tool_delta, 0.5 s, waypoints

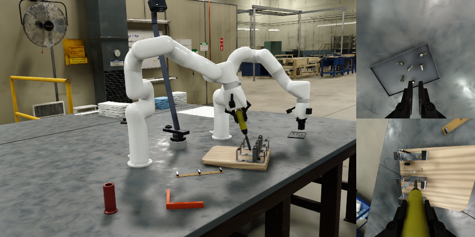R 295 317 1595, 26 96 -10, -90 28 33, 33. L 765 475 2043, -2 100 1, 76 1 65, 11. Camera 538, -1 19 98, 100 4 0

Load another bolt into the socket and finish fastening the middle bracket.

R500500499500500500467 L502521504500497469500
